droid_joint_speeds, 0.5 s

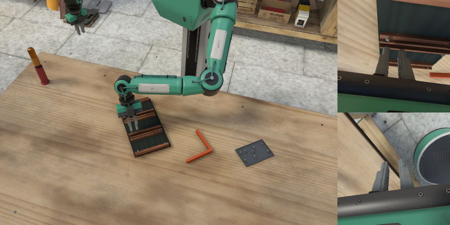R joints 45 84 -54 122 -99 85 130, 431 -441 159, 0 0 -100, -100 5 0, 18. L joints 61 26 -73 83 38 -100 107, 682 208 66, 23 40 -89, -83 55 3, 16. Torso joints 639. Base. Camera 1186 827 1122, -49 -40 -77, -64 77 0

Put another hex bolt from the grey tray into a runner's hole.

[0.00, 0.00, 0.00, 0.00, 0.00, 0.00, 0.00, 0.84, 0.06, 0.50, -0.10, 0.39, 0.21, 0.06, -0.80, 0.82, -0.001, 0.000, 0.000, 0.000]
